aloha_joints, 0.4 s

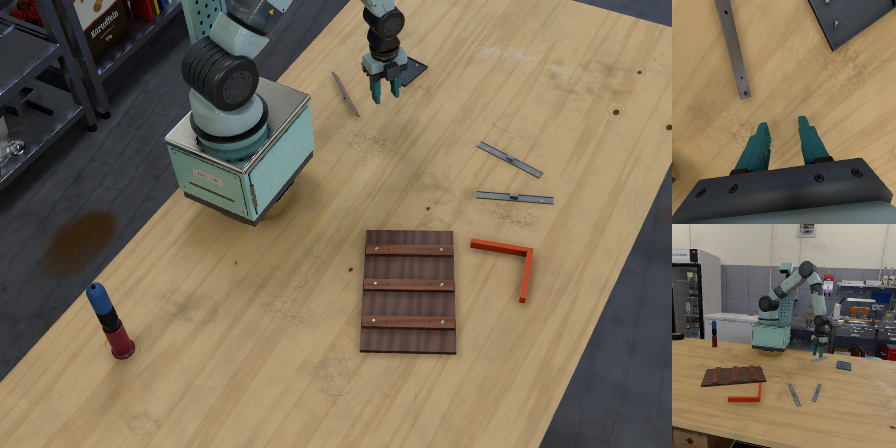R joints -72 46 -5 118 11 17 93, 156 354 82, 0 0 -100, 58 81 0, 40. Camera 917 -1001 1465, -37 53 -77, 86 51 -6
[-1.253, 0.807, -0.080, 2.056, 0.195, 0.288, 1.631, 0.42]

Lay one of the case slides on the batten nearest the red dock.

[-1.521, 0.848, -0.112, 2.047, 0.304, 0.267, 1.827, 0.42]
